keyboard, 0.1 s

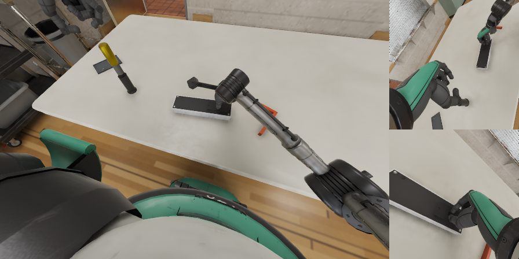R 77 431 334, -5 100 -2, 23 3 97, 0, tips 15 38 124, 16 57 125, 7 44 66, -10 42 59, -21 40 54. L -282 168 379, 0 100 0, -85 0 -52, 16, tips 17 -25 106, 17 -68 108, 6 -43 74, -10 -41 66, -21 -40 59. Base. Head 19 54. Camera 483, -5 89 46, 100 5 0

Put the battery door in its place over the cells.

R> d1 w1
